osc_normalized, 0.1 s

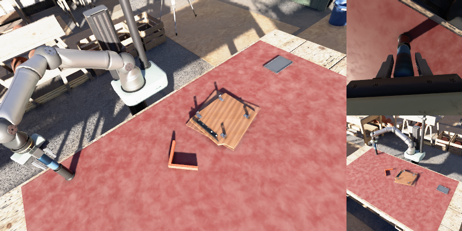R 363 -533 164, 0 0 -100, -50 87 0, 46. Base. Camera 1001 -228 808, -57 27 -77, 57 81 -15

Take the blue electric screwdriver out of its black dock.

[0.001, 0.001, -0.011, 0.000, 0.000, 0.000, 0.16, 0.000, 0.000, 0.000]
